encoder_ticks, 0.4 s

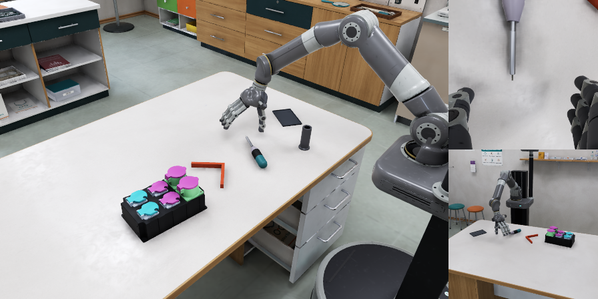R joints 0 47 2 82 8 50 -85, 749 91 67, 17 28 -94, 50 80 33, 152, tips 0 -91 176, 30 88 178, 0 88 178, -30 88 179. Torso joints 679. Base. Camera -129 1197 915, 55 -61 -57, -74 -67 1
2047,2579,2069,2978,2144,2617,1086,152,0,-91,176,30,88,178,0,88,178,-30,88,179,679,0,0,2048

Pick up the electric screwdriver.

1983,2531,2035,3038,2106,2620,1152,121,0,-74,176,30,68,178,0,68,178,-30,68,179,679,0,0,2048
